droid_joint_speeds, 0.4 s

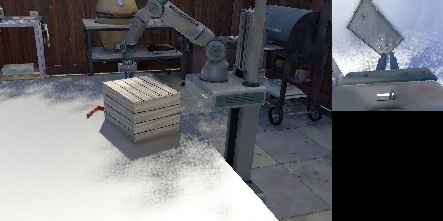R joints 30 52 -21 94 27 40 24, 451 -386 49, 1 2 -100, 100 0 1, 11. Torso joints 527. Base. Camera 855 1555 662, -30 -88 -37, -95 31 2

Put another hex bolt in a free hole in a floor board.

[0.02, 0.05, 0.02, 0.01, 0.02, -0.09, -0.02, 0.90, 0.000, 0.000, 0.000, 0.000]
